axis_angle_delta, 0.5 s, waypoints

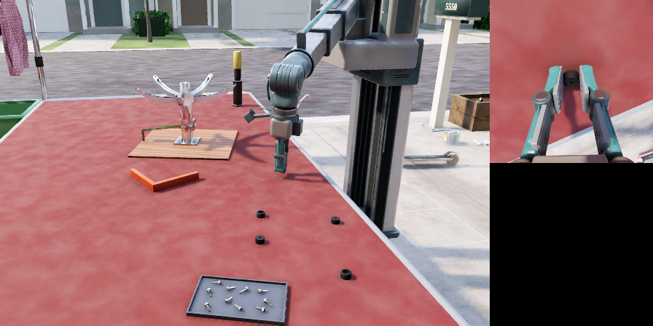R 483 623 35, 1 -7 -100, -51 -86 5, 18. Base. Camera 786 1658 456, -18 -91 -36, -98 20 0

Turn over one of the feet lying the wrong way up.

position: 5.7 5.2 0.4; rotation: -0.53 -0.84 0.04 41.4; gripper: 1.3
